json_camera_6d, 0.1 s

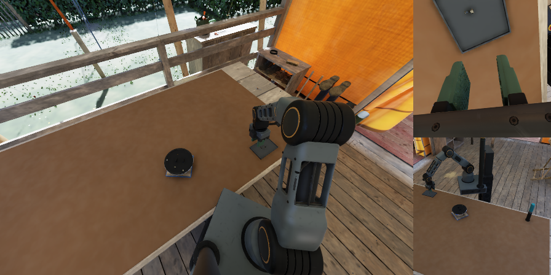R 277 20 756, 16 68 71, 39 62 -68, 36. Base. Head 25 56. Camera 736, 0 -56 -83
{"arm": {"position": [0.277, 0.020, 0.756], "rotation": [0.906, -0.387, 0.174, 0.394, 0.618, -0.680], "gripper": 0.036}, "base": [0.000, 0.000, 0.000], "head": [0.437, 0.977]}

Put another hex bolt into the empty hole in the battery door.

{"arm": {"position": [0.321, 0.024, 0.781], "rotation": [0.936, -0.310, 0.165, 0.343, 0.703, -0.623], "gripper": 0.036}, "base": [0.000, 0.000, 0.000], "head": [0.436, 0.977]}
